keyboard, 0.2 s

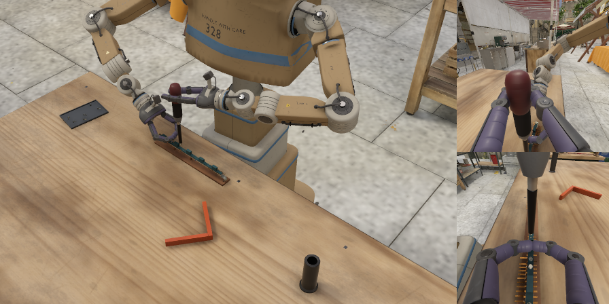R -189 1121 1306, 64 50 -58, -67 0 -74, 0, tips 0 -7 129, 0 4 130. L -174 935 1317, -90 9 43, 43 -1 90, 12, tips 0 -8 150, 0 -36 157. Base. Camera 1178, -1 67 74, 100 1 0

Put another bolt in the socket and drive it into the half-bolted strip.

L> d1 f6 s1 x12
